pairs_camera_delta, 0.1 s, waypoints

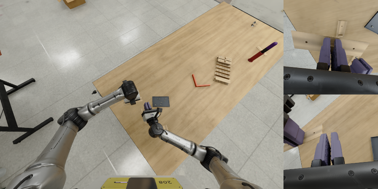R 33 70 681, -28 -80 53, 93 -9 36, 6. L -61 41 682, 1 37 93, 97 -24 9, 7. Base. Head 0 69. Camera 1612, 0 -37 -93

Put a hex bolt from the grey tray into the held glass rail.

R: position x=-27 y=-7 z=-21 rotation rx=+14.7 ry=+7.0 rz=-5.3 grip=-3 | L: position x=-1 y=+0 z=+0 rotation rx=-0.1 ry=-0.1 rz=-0.2 grip=-7 | head pan=+0.5 tilt=+0.0
